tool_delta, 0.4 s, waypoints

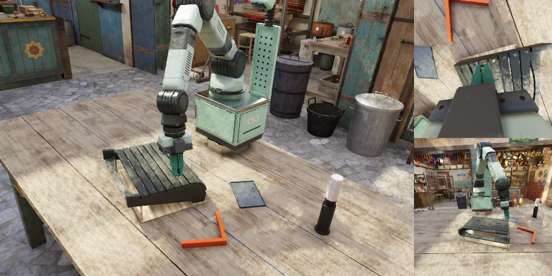R -67 563 835, 8 98 -17, -91 0 -41, 6. Camera 713, 2 47 88, 100 -5 0

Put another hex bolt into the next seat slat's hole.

R496500510500500500497
